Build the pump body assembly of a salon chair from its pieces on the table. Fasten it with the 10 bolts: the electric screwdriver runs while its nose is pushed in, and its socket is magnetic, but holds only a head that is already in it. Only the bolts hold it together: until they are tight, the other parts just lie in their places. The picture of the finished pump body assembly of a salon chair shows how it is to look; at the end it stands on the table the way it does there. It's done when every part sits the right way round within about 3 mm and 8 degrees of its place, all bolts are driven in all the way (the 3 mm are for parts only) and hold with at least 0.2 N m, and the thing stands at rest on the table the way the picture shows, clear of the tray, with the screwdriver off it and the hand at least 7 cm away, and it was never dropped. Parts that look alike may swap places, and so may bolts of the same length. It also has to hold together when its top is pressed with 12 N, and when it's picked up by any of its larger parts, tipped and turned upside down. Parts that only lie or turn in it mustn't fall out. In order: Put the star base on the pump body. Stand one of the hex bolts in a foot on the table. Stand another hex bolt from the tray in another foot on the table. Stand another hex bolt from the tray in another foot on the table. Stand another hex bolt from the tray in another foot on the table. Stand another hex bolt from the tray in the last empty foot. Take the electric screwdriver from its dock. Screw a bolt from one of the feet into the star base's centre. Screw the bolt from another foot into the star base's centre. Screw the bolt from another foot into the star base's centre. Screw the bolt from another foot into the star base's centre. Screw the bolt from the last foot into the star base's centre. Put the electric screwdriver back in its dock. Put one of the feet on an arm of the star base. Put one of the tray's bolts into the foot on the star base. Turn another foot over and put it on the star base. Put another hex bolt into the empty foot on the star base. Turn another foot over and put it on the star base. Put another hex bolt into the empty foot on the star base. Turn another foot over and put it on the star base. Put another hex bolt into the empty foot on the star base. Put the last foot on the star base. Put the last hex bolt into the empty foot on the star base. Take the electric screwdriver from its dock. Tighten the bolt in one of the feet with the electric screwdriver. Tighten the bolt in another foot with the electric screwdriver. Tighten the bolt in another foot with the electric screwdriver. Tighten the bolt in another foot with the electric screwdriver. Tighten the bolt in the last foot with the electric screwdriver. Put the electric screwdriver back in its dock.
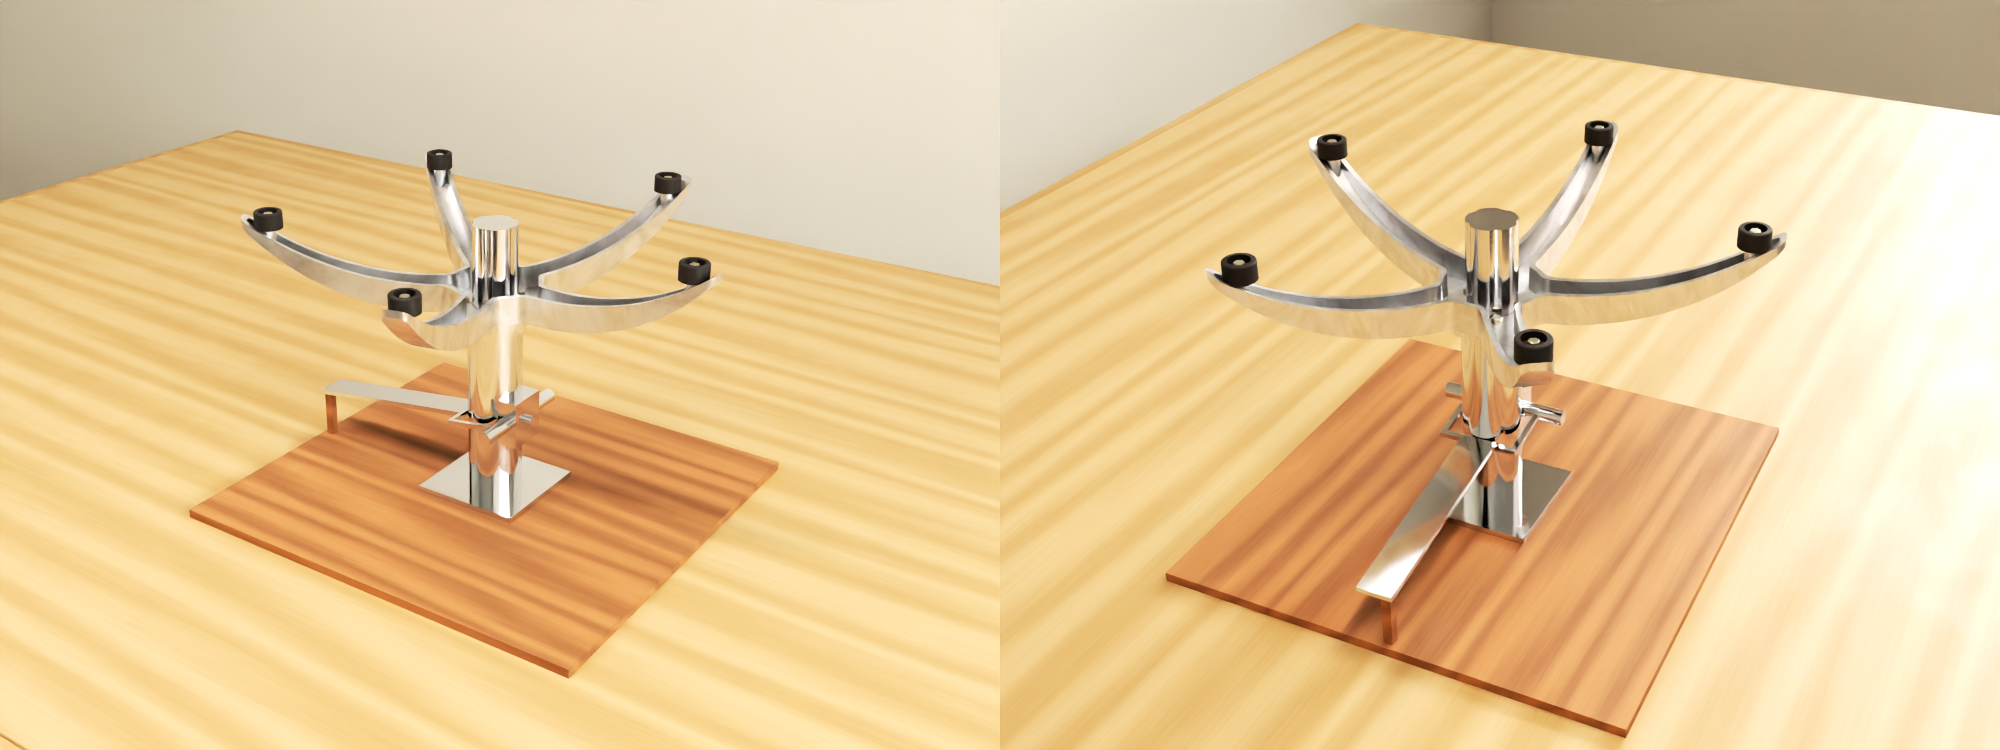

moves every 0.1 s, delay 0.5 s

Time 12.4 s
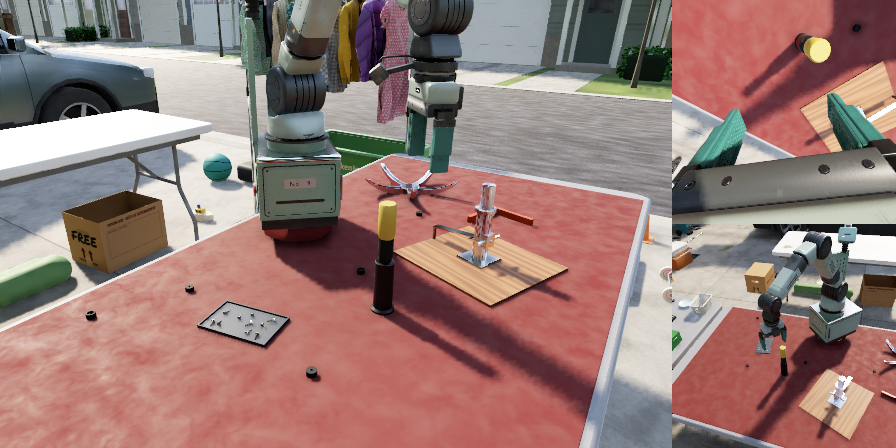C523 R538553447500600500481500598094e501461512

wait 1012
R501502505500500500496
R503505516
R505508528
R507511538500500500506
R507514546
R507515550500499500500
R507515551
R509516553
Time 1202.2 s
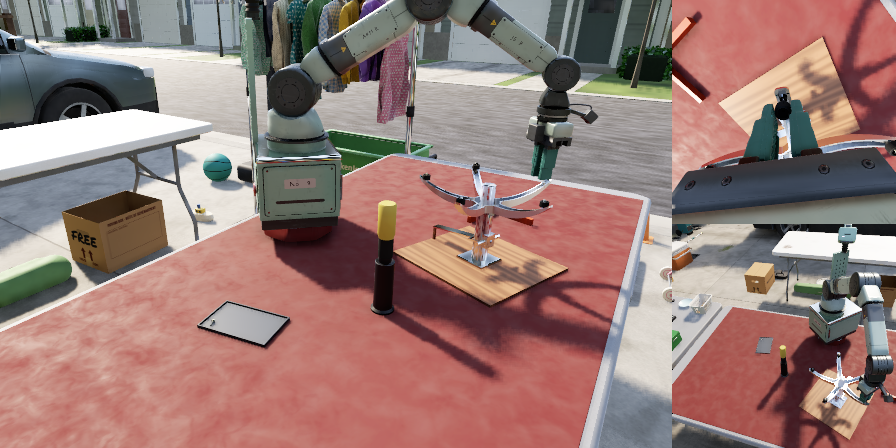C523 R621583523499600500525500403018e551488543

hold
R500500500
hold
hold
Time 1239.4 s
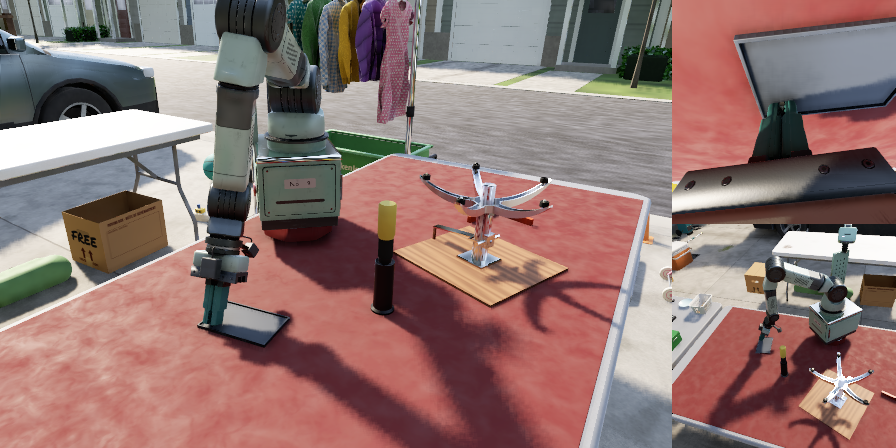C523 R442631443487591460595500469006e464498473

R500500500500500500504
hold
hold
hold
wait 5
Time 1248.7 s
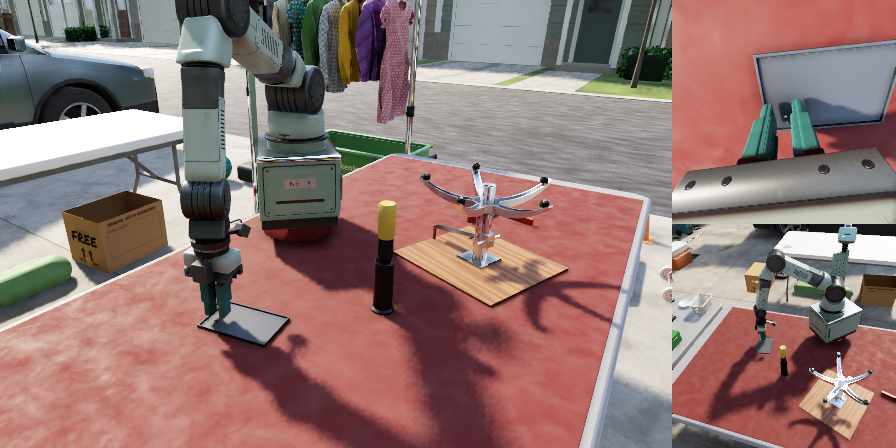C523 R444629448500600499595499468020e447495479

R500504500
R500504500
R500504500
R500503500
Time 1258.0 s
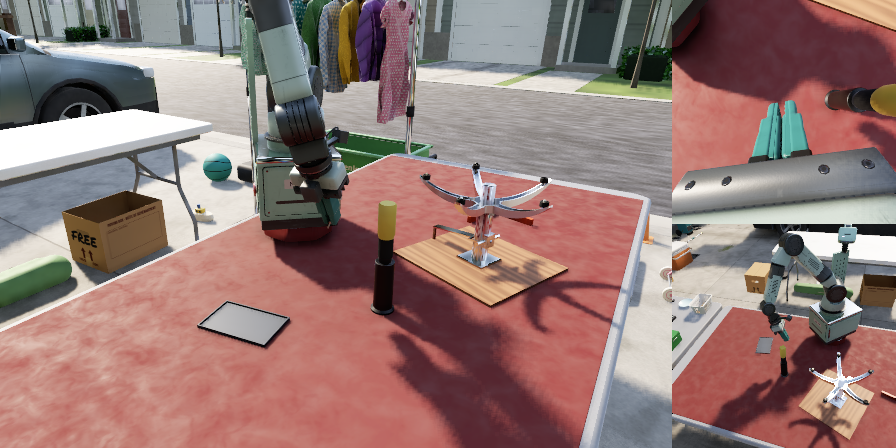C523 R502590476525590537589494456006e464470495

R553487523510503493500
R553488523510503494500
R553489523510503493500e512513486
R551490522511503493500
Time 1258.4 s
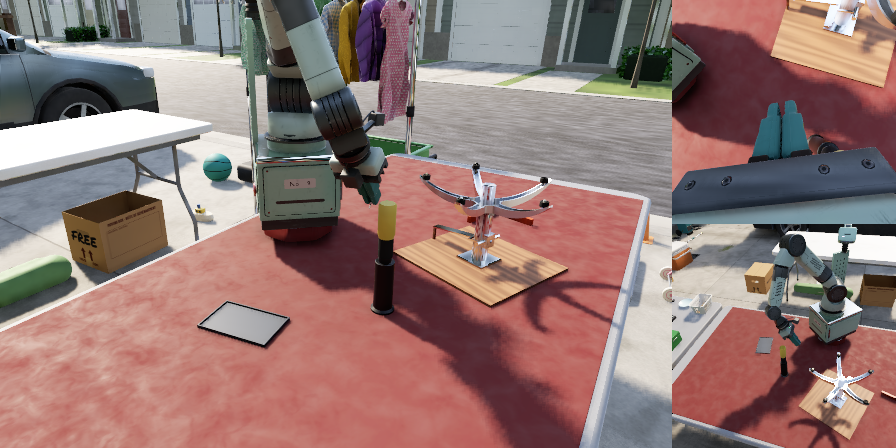C523 R522582486534581548587492451006e470469495

R551490521511504493500
R553490521510504493500
R553491521510504493500e517521484
R552492522510503493500
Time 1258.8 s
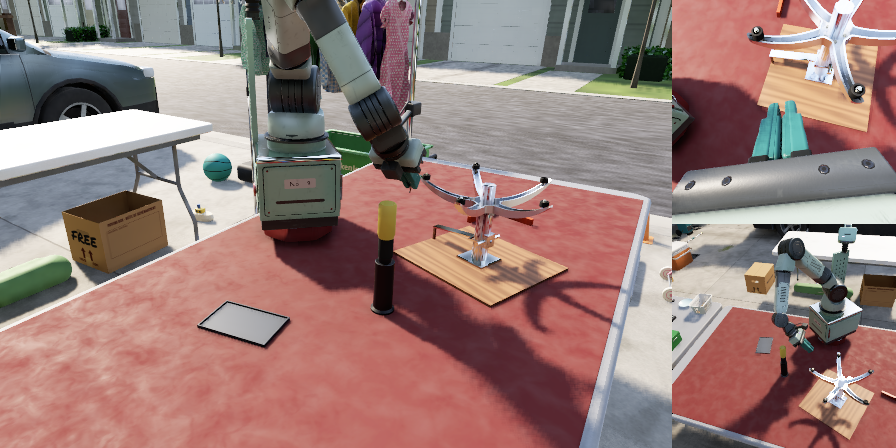C523 R544577496542570557584493447006e475472492

R551493523510503493500
R552493522510504493500e521529484
R552493521510504494500
R551495521510503494500
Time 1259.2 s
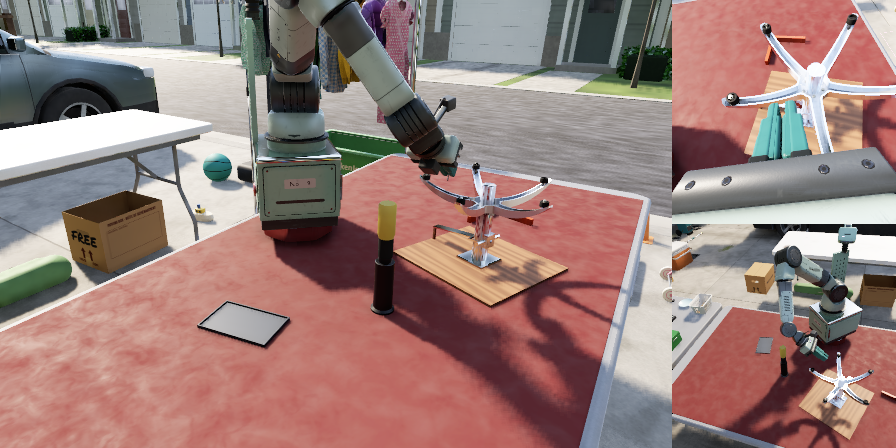C523 R565573505551557565581493442006e482479486

R552496522510503493500
R549499520510504493500
R546501518509504494500e526541491
R540506515508503495500
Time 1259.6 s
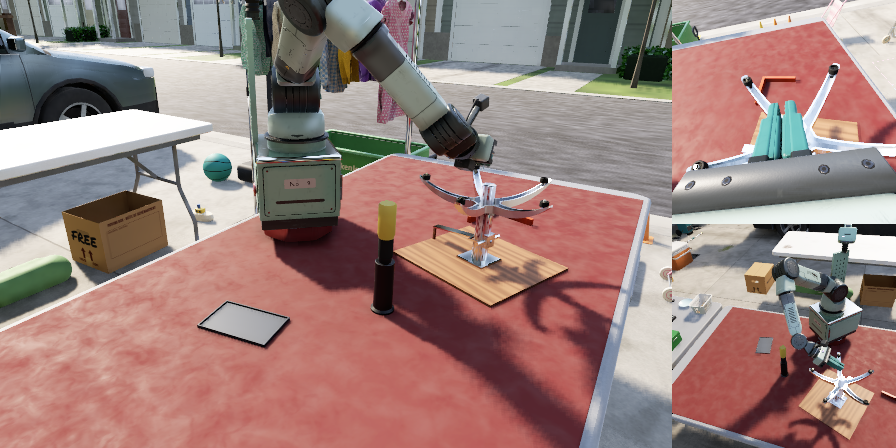C523 R587570515559541570578495437006e491489479

R530511511506502496500
R517515507503502497500
R508515502
R503513500
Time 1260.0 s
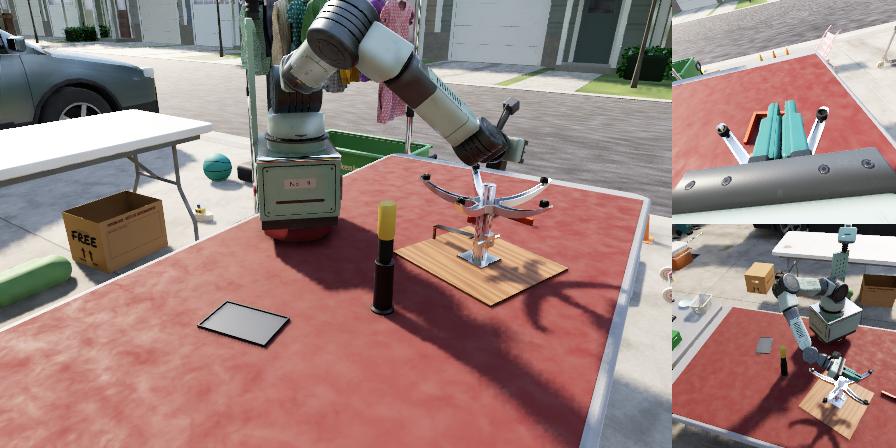C523 R607568524564526572575498434006e503503475

R501510499
R500506500
R500503500
hold
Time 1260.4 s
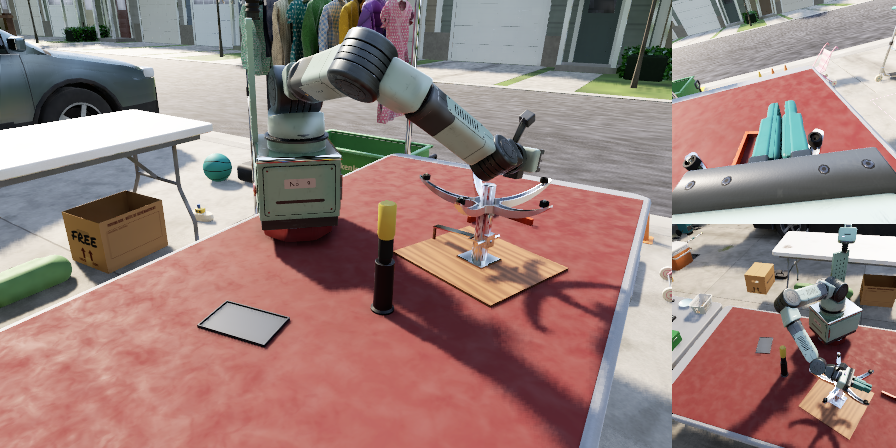C523 R618572529567517572573500432006e511517473

hold
hold
hold
hold
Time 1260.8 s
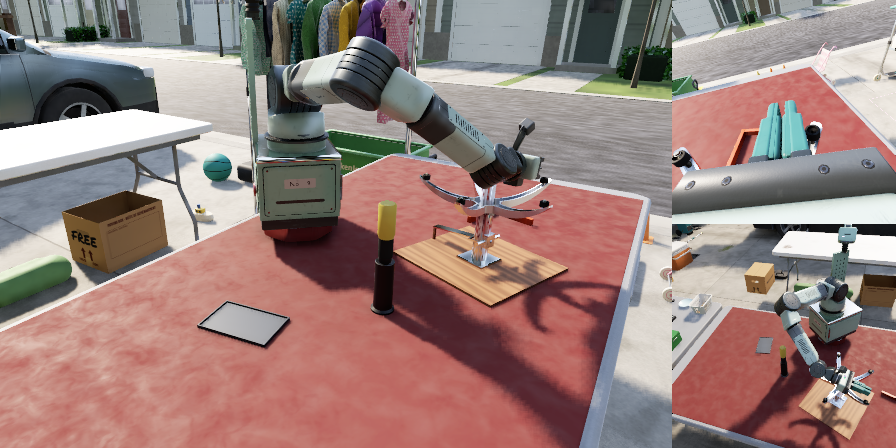C523 R619576529568517572573499432006e512521473

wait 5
R500500499
R501500498
R502500498
R504500498
R504500497
R504500496
R504500495
R505500496
R505500496
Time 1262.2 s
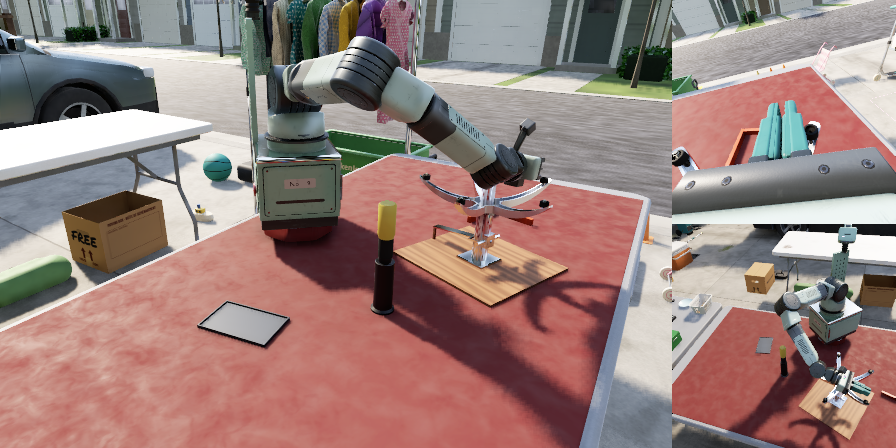C523 R619576528567517572573499432006e513521473

R505500496
R504500496
R504501496
R503501496
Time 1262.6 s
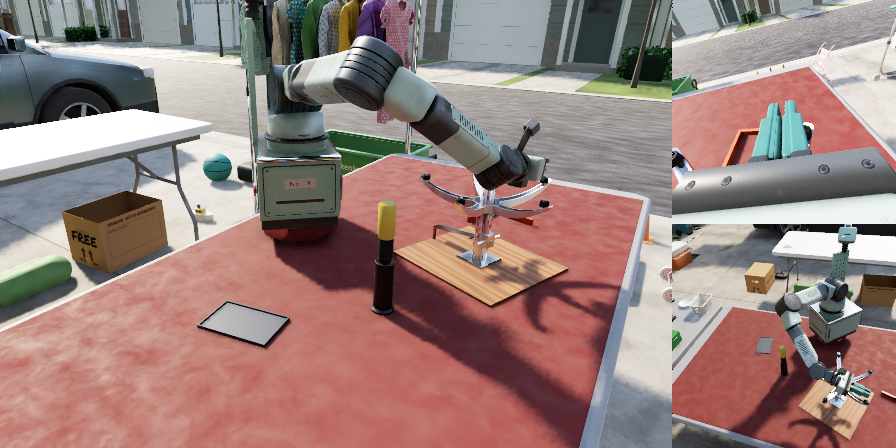C523 R621576527567517572573499432006e514521474

R503501497
R502502499
hold
R501503500
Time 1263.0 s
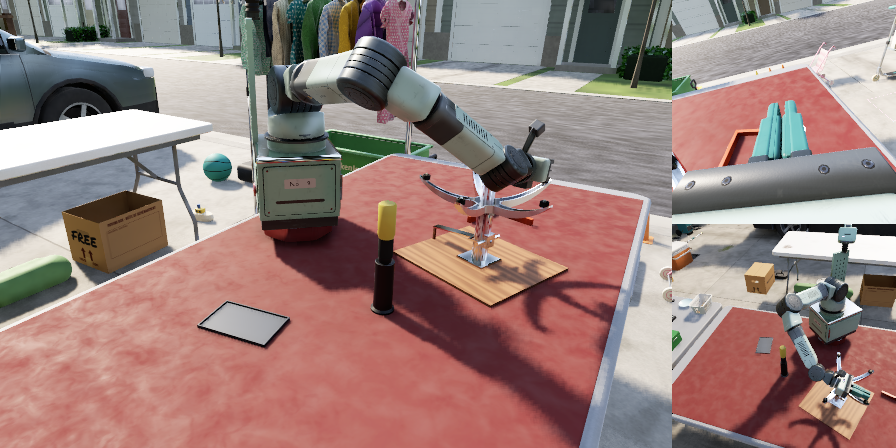C523 R623576525567517572573499432006e516521474

R500503500
R500503500
R500503500
R500504500
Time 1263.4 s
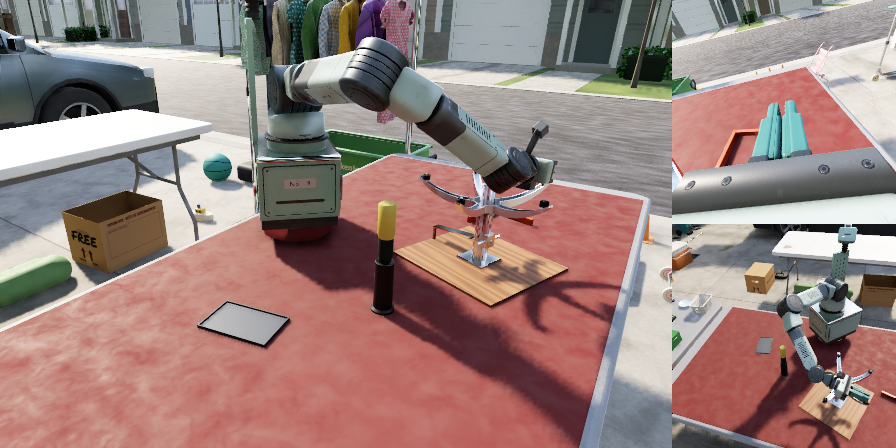C523 R624576524567517572573499432006e517521475

R500503500
R500503500
R500502500
R500502500
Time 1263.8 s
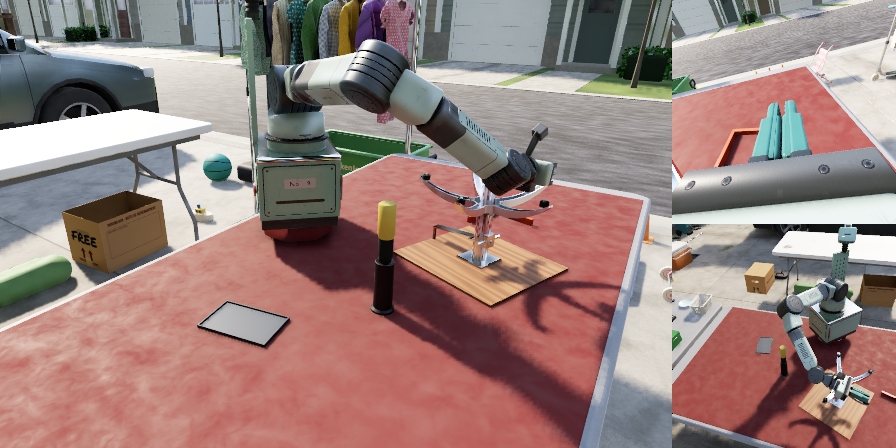C523 R624578524568517572573499432006e517522475

hold
hold
hold
hold
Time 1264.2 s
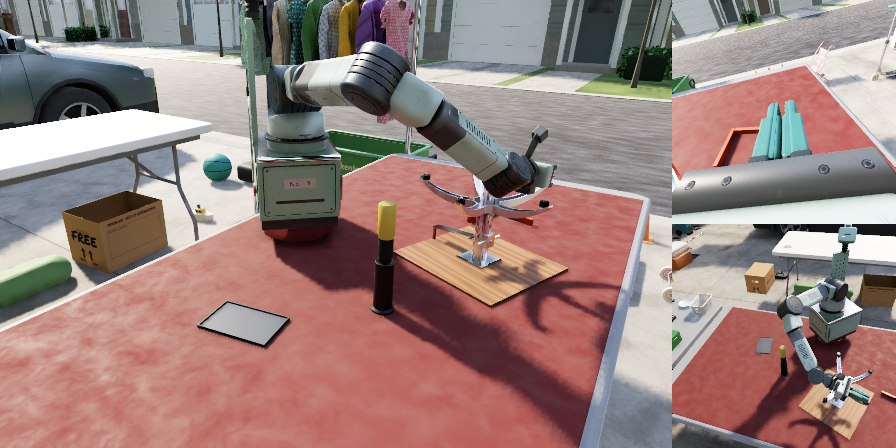C523 R624579524568517572573499432006e517523475

hold
R500500500500500500514
R500500500500500500508
hold
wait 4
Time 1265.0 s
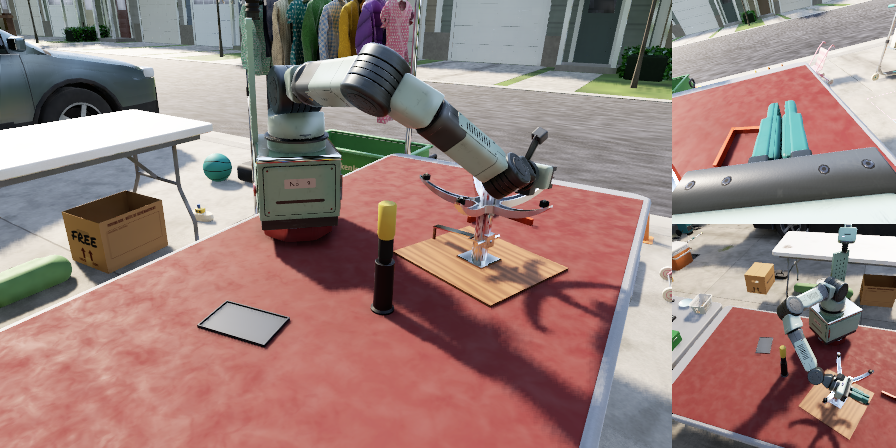C523 R624579524567517572573499432006e517523475

hold
hold
hold
hold
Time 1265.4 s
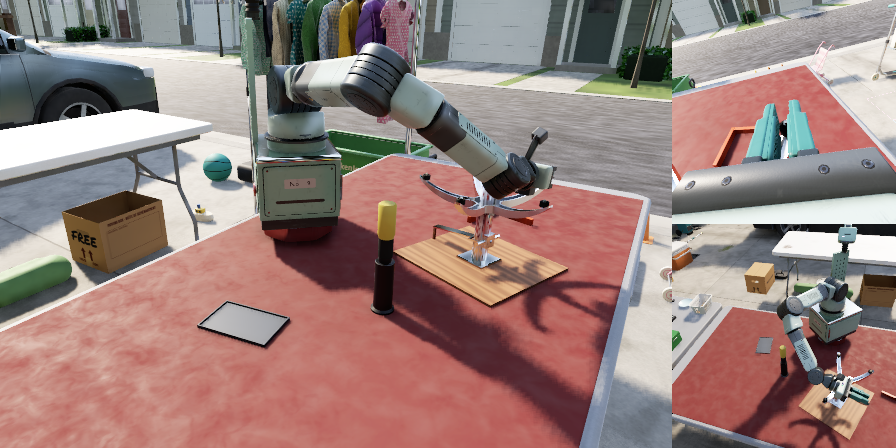C523 R624579524567517572573499432014e517523475

hold
hold
hold
hold
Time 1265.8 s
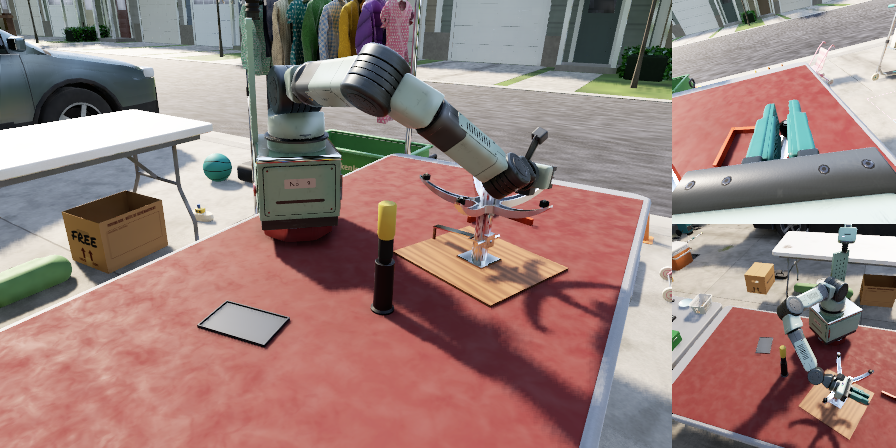C523 R624579524567517572573499432014e517523475

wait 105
R500497500
R500493499
R497489497499500501500
R493488495498500502540
R486489490496501505540
R478491486494502508540
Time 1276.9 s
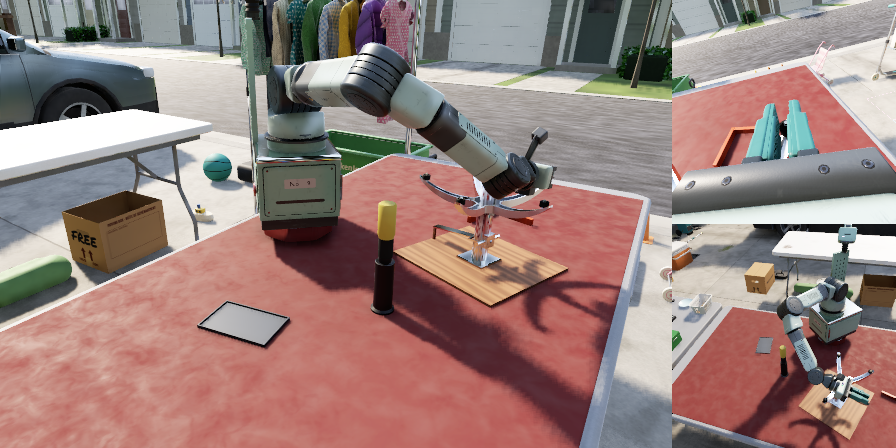C523 R624579524567517572573499432014e517523475

R468493480492502511528
R461495476490503513500
R457496473489503514500e476449515
R455497472489503515500
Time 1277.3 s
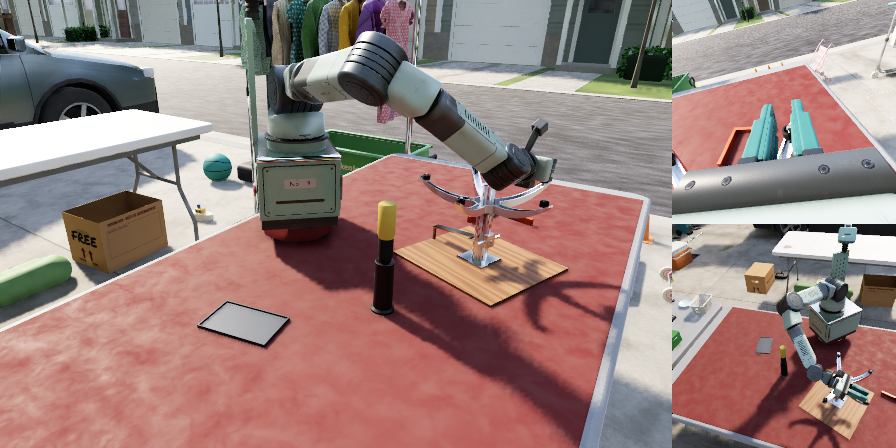C523 R622575522567520571573499431026e516519475

R455497472489502515500
R455497472488502515500
R455497472488503515500
R456498474489503515500
